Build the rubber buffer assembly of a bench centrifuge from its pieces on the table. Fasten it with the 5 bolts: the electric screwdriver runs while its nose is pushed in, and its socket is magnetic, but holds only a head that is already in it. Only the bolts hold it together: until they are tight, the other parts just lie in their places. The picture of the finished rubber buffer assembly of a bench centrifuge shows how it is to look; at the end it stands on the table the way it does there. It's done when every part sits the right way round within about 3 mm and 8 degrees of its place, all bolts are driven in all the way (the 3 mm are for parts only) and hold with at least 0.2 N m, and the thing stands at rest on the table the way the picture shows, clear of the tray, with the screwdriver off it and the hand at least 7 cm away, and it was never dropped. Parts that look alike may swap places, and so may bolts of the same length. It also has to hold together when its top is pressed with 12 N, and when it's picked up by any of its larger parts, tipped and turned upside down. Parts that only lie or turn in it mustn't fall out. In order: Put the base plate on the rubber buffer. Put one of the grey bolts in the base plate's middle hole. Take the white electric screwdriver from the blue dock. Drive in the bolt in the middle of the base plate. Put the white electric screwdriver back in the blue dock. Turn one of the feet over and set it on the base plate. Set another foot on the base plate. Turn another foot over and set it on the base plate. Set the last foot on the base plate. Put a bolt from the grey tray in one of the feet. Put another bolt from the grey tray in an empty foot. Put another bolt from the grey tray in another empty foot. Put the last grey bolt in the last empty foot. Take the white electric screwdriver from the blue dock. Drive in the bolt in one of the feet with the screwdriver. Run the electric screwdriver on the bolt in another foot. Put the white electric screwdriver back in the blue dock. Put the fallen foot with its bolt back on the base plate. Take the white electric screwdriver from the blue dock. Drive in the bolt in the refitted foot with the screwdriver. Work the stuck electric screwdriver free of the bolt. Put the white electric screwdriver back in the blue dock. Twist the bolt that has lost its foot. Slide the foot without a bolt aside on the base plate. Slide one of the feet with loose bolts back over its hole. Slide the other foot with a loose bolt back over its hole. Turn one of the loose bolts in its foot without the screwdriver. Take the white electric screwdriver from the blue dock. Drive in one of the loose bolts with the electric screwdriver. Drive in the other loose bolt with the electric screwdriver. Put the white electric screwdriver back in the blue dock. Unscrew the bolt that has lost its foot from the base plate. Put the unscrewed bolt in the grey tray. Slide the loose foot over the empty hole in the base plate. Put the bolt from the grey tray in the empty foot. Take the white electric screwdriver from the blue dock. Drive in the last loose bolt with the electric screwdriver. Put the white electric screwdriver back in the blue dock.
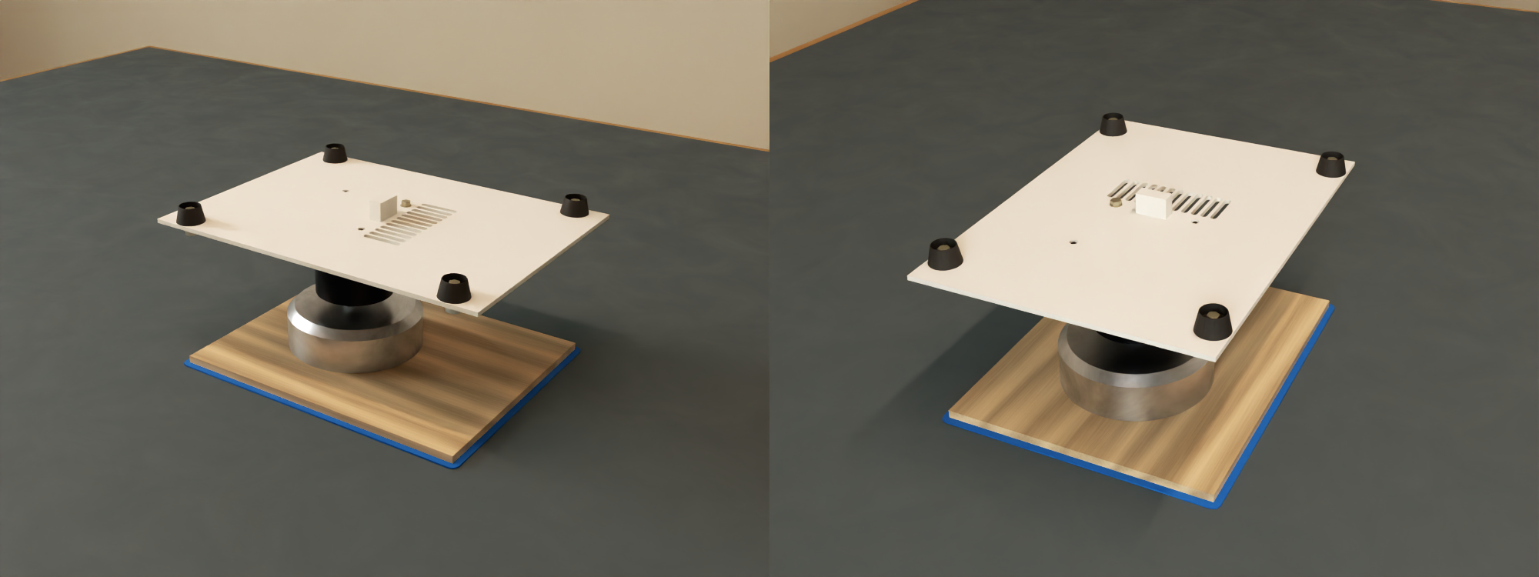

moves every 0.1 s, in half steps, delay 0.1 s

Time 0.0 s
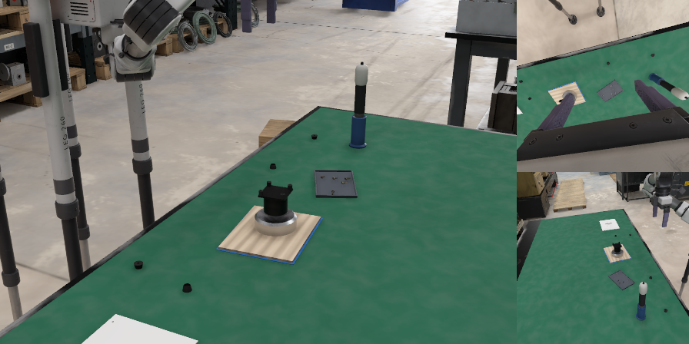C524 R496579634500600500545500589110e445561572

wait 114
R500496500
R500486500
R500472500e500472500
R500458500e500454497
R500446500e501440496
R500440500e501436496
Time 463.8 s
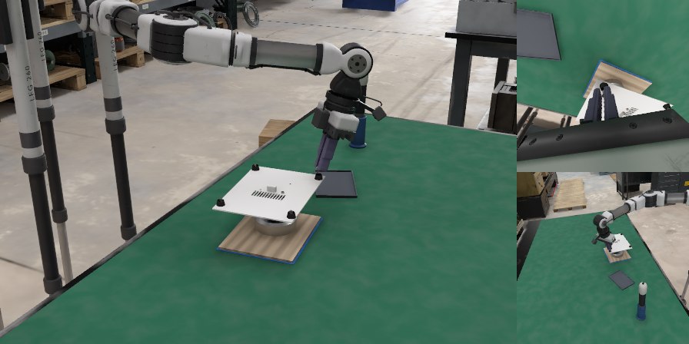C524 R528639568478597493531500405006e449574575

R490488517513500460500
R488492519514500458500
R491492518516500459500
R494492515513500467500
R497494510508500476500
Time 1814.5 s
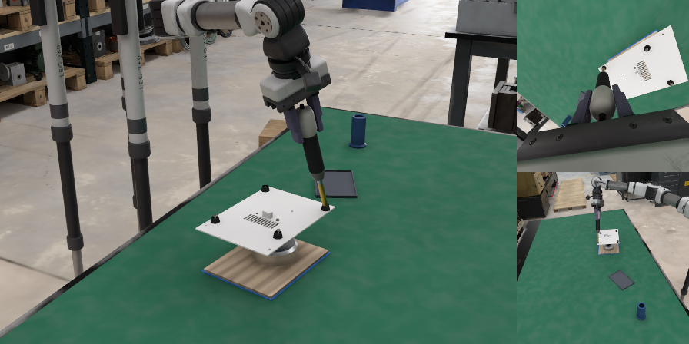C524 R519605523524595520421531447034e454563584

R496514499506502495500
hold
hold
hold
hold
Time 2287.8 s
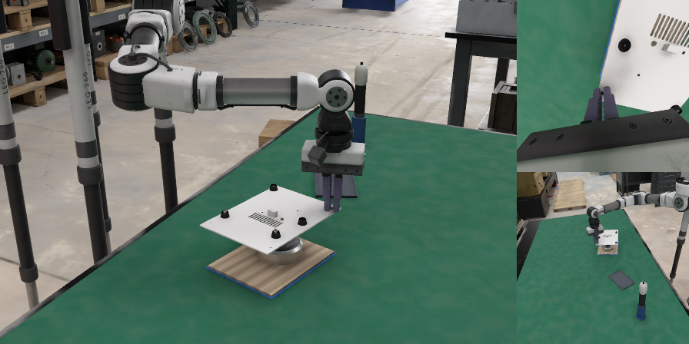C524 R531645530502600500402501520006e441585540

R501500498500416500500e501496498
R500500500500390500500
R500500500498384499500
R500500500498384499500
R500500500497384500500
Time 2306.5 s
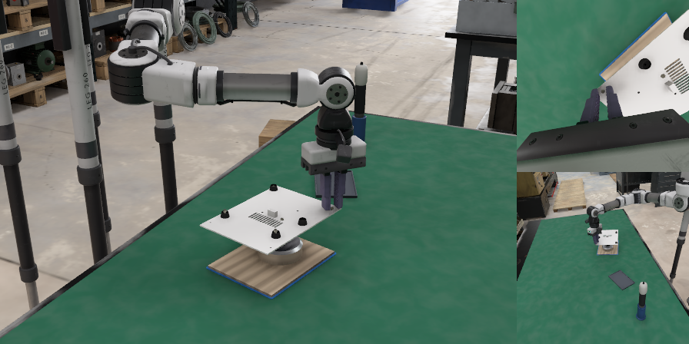C524 R531645530501600500401501486014e441583540

R500500500500564500500
R500502500500524500486
R500500500500504500500
hold
hold
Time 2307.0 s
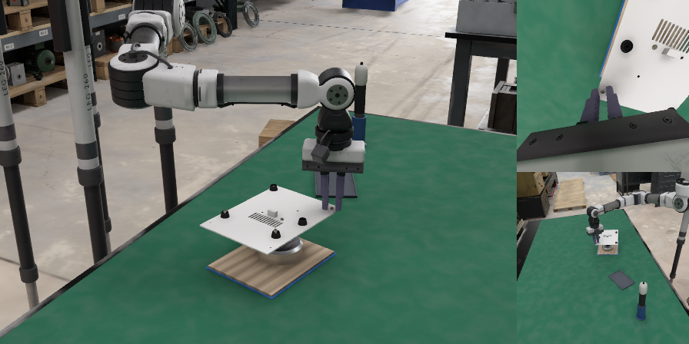C524 R531644530501600500401501515005e441584540

hold
hold
R499500502500486500500
R497500500500448500500
R497500500500410500500
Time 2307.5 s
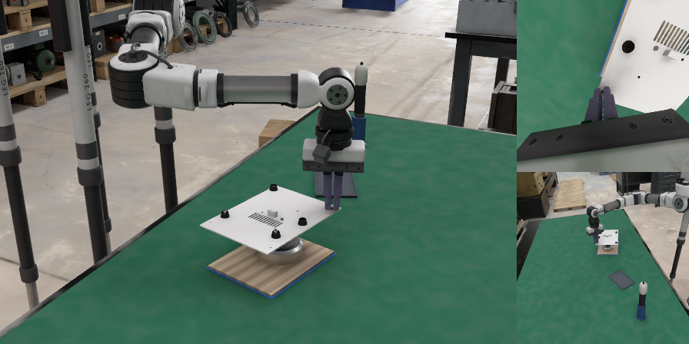C524 R531644530501600500400501501005e441583540

R498500499499390502500
R498500499499386502500
R500500497500386500500
R500500497498386499500
R500500497498386499500e500494500
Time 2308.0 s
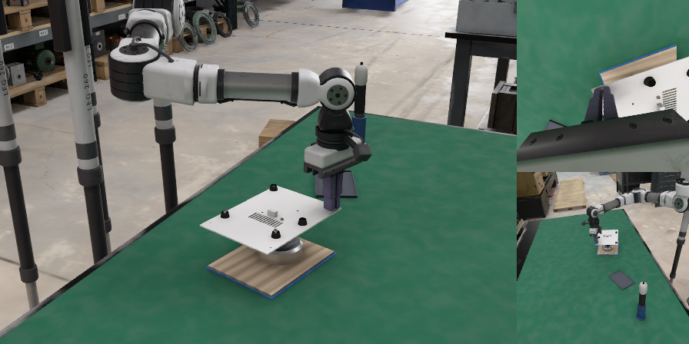C524 R531644530501600501442501419005e441580539

R498498499497386500500
R498498499500388500500
R498498499500388500500
R501498498500388500500
R501498498497386500500
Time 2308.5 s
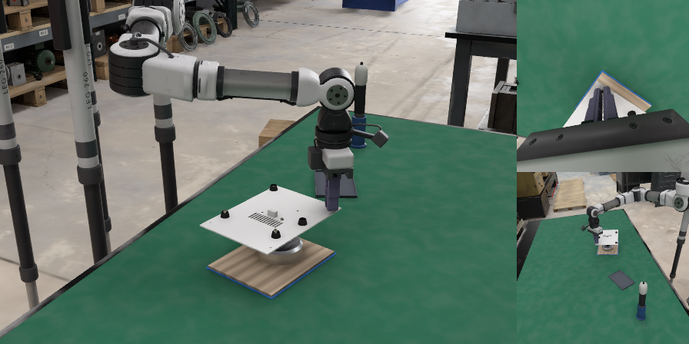C524 R531644530500600501534501406005e441578539

R500500500498386499500e500498500
R500500500498386499500
R499500502500386500500
R499500502499386502500
R499500502499386502500
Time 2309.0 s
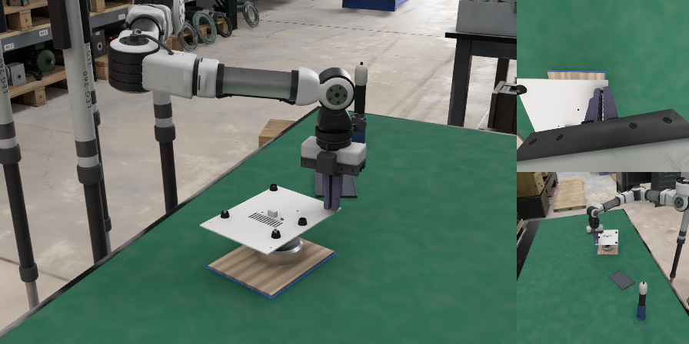C524 R531644530501600500597499476004e441576539

R500500503499386502500
R499500502500386500500e500500500
R500500500500386500500
R498500499500388500500
R498500499499400502500
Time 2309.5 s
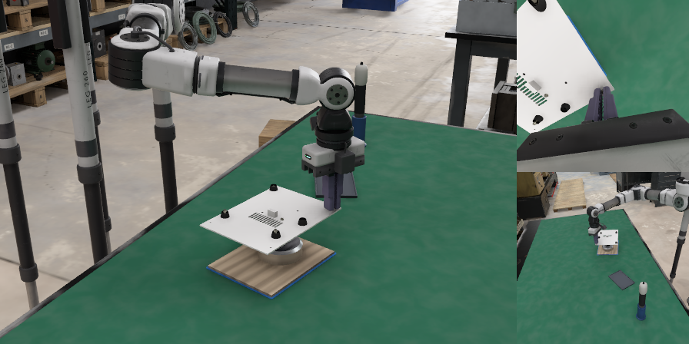C524 R531644530501600500574499567004e441575539

R498500499497438500500
hold
R498500499500496500500
hold
hold
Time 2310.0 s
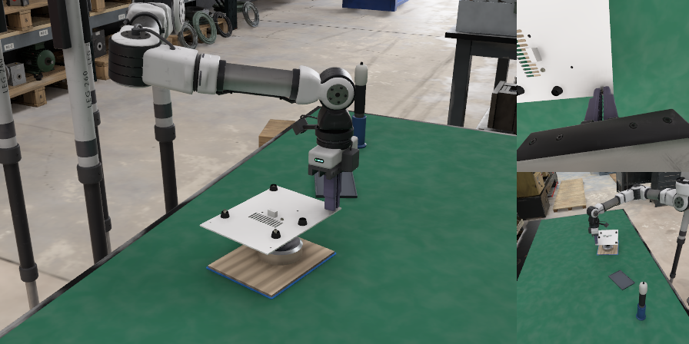C524 R531644530501600500553500585004e441574539

hold
hold
hold
R498500499500502500500
hold
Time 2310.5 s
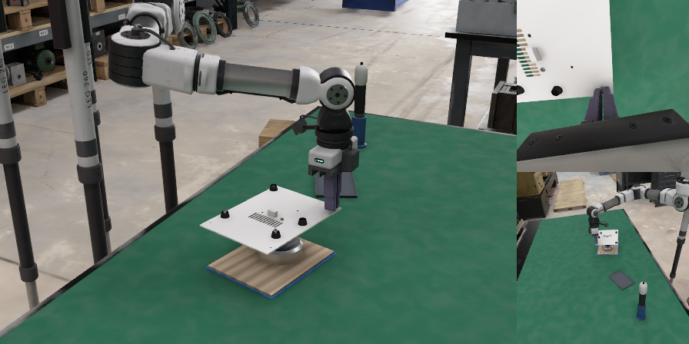C524 R531644530501600500553500585004e441574539

hold
hold
hold
hold
hold
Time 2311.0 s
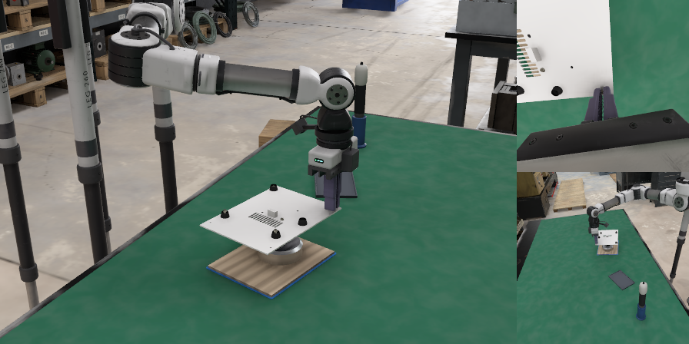C524 R531644530501600500553500585004e441574539

hold
hold
hold
hold
hold
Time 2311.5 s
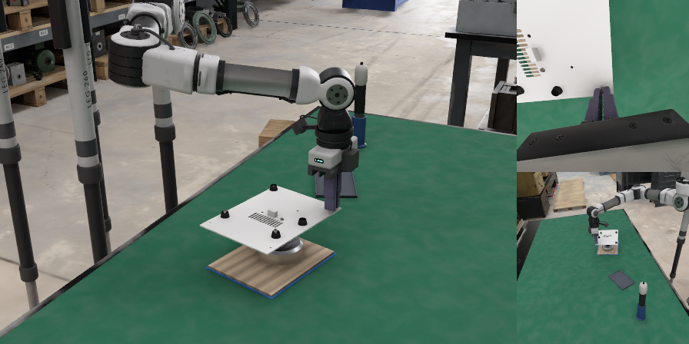C524 R531644530501600500553500585004e441574539

hold
hold
hold
hold
hold
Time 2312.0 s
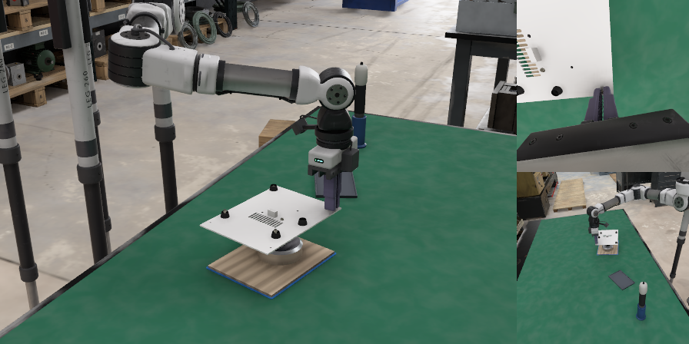C524 R531644530501600500553500585004e441574539

hold
hold
hold
hold
hold
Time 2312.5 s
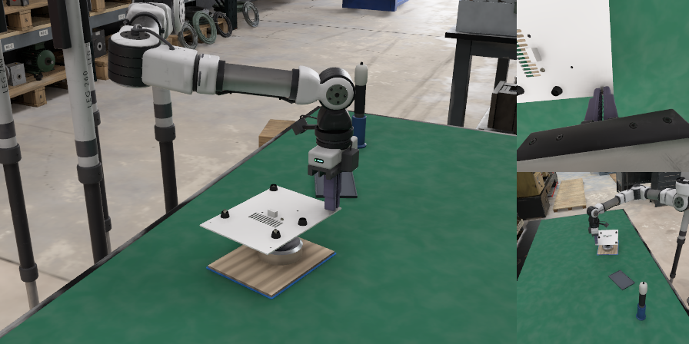C524 R531644530501600500553500585004e441574539

hold
hold
hold
hold
hold
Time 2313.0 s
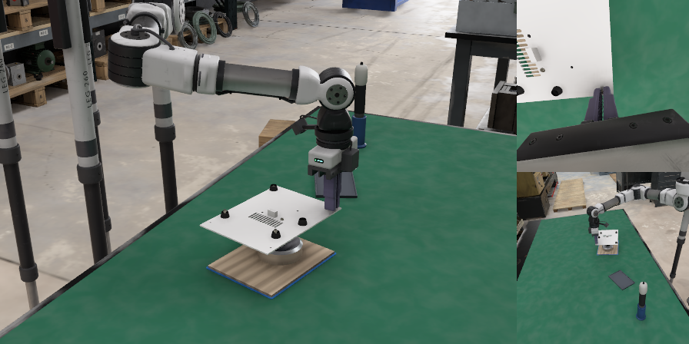C524 R531644530501600500553500585004e441574539

hold
hold
hold
hold
hold
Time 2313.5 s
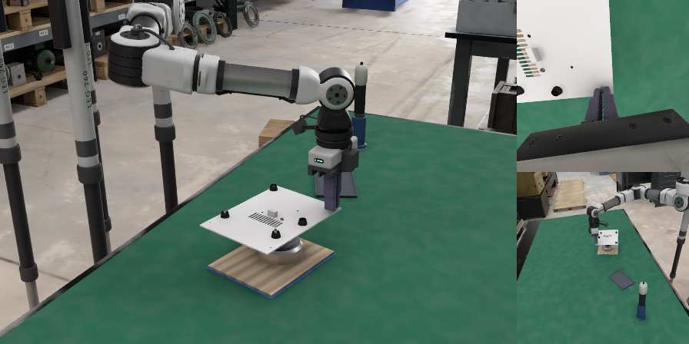C524 R531644530501600500553500585004e441574539

hold
hold
hold
hold
hold
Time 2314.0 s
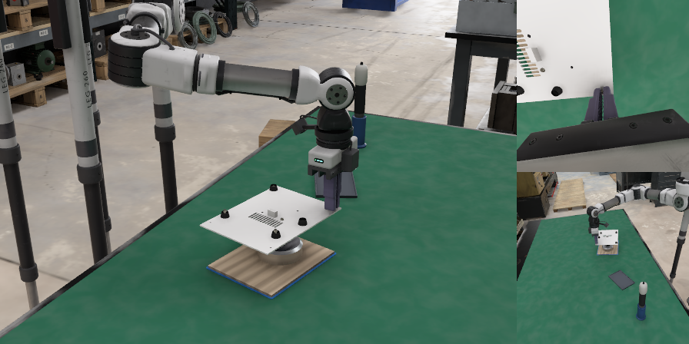C524 R531644530501600500553500585004e441574539

hold
hold
hold
hold
hold
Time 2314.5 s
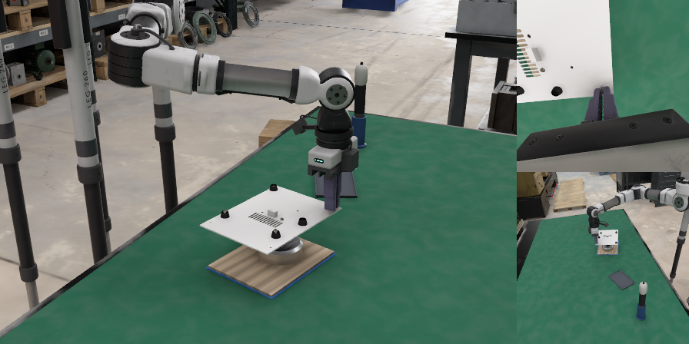C524 R531644530501600500553500585004e441574539

R498500499500500500514
R498500499500500500507
hold
hold
hold
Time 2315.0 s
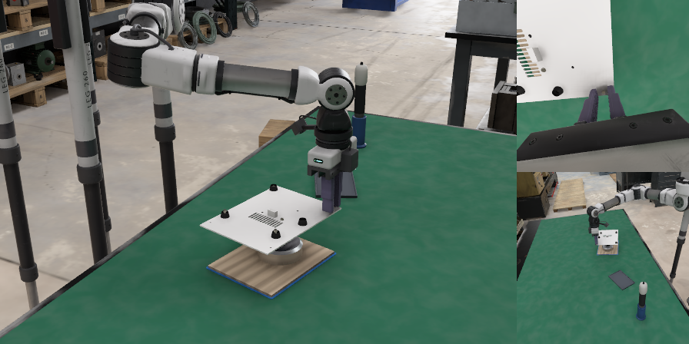C524 R531644530501600500553500585014e441574539

hold
R502500501500504500500
R502500501500536500500
R500500500500580500500
R500500500502608501500e500510500
